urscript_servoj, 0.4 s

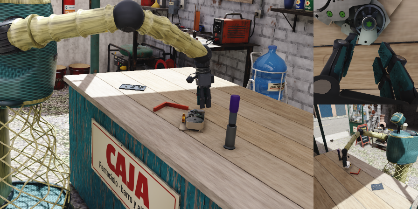R joints 107 19 55 78 -71 -60 42, 903 -37 85, 12 3 -99, -17 99 1, 40. Torso joints 582. Base. Camera 675 -1881 643, 0 95 -30, 100 1 6
servoj([1.8642, 0.3240, 0.9588, 1.3571, -1.2412, -1.0493, 0.7314])
rq_move(164)
set_torso([0.582])
set_base([0.000, 0.000, 0.0000])

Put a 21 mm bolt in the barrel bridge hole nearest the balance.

servoj([1.8976, 0.3256, 0.9620, 1.3593, -1.2130, -1.0735, 0.7192])
set_base([0.000, 0.000, -0.0003])
